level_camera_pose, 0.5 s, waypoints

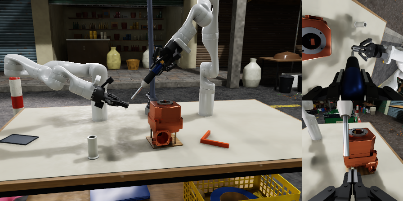R -128 328 1179, 90 42 14, 14 3 -99, 1. L 26 169 1214, -64 76 -11, -72 -63 -29, 32. Camera 513, 0 25 97, 100 0 0
R468582545590542514514503401001 L507542553436576489428437471032

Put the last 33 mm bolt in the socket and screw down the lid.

R470581545591539514515500401000 L507542553437577489428437471022
